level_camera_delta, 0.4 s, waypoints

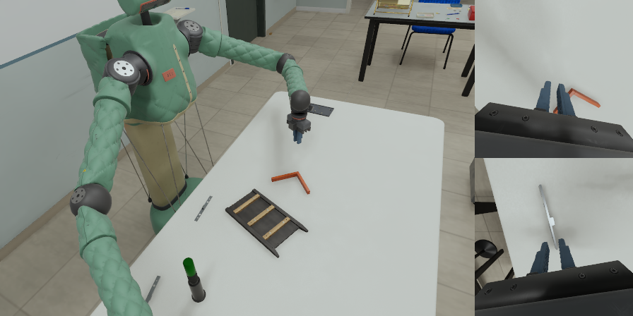R -237 945 213, 0 100 0, 25 0 97, 20. L 212 881 1141, 0 100 0, 53 0 -85, 14. Camera 1011, -5 65 76, 100 8 0

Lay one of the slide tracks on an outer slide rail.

R500507500 L500501500500500500500
